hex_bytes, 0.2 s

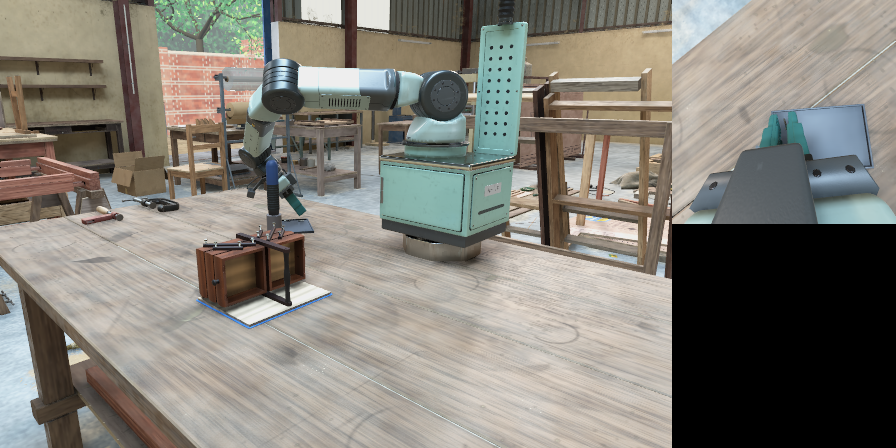R -115 347 1479, 56 82 16, 27 0 -96, 14. Camera 389, 0 26 97, 100 1 0

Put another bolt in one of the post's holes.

7E27FF82086495F786DAF
